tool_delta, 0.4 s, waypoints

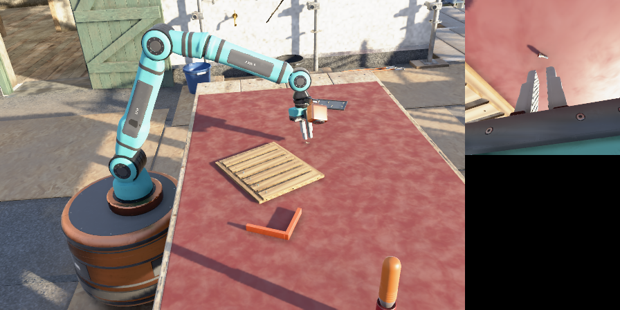R 232 790 1506, 11 98 -19, 93 -3 36, 13. Base. Camera 832, -4 49 87, 100 8 0

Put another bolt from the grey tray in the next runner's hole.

R501509502493516446500 B500500500
